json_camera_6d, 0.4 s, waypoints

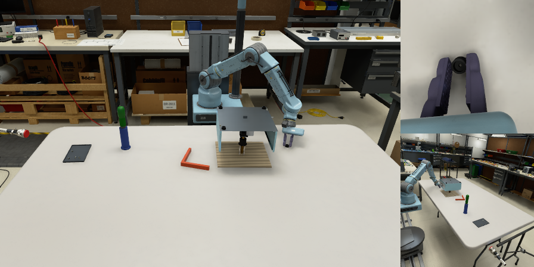R 431 52 1545, -19 98 -8, -95 -16 26, 18. Base. Camera 811, 1 -87 -49
{"arm": {"position": [0.431, 0.052, 1.545], "rotation": [-0.240, -0.121, -0.963, -0.953, -0.161, 0.257], "gripper": 0.018}, "base": [0.000, 0.000, 0.000]}

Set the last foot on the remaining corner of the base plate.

{"arm": {"position": [0.398, -0.041, 1.423], "rotation": [-0.224, -0.120, -0.967, -0.959, -0.151, 0.241], "gripper": 0.000}, "base": [0.000, 0.000, 0.000]}
